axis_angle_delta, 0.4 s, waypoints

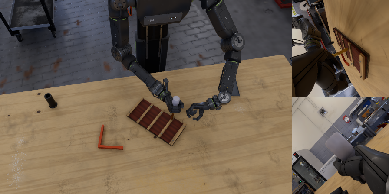R 518 43 180, 49 87 5, 86 -49 13, 0, tips 30 55 86, 17 30 59, 5 29 59, -7 26 56, -18 25 54. L 542 80 92, 66 -63 -42, 71 70 6, 4, tips 15 -27 90, 15 -52 92, 5 -36 62, -9 -34 56, -18 -33 50. Base. Camera 1076 -270 1200, -54 11 -84, 18 98 1

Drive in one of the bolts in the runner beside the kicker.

right position: 0.0 0.0 -0.5; rotation: -0.45 0.88 0.15 0.2; thumb: -0.1 0.8 -0.5; index: 0.2 0.8 -1.3; middle: -0.1 0.9 -1.3; ring: -0.1 1.1 -1.2; little: -0.1 0.8 -1.5
left position: 0.0 0.0 0.0; rotation: 1.00 -0.01 0.01 0.1; gripper: 0.5; thumb: 0.0 0.0 0.0; middle: 0.0 0.0 0.0; little: 0.0 0.0 0.0
base: 0.0 0.0 0.0
